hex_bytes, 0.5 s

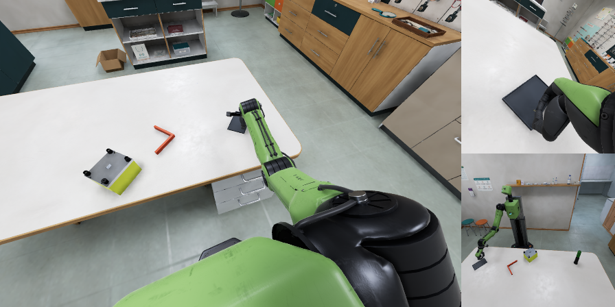R 64 642 603, -2 100 -5, 8 5 100, 0, tips 18 40 106, 19 54 107, 6 43 68, -10 41 60. Base. Head -22 56. Camera 1435, 0 83 56, 100 0 0

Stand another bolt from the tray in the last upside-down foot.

88B8107A18257BF784FFF8008008008008008008007FF80D8017FE80E800800800800800
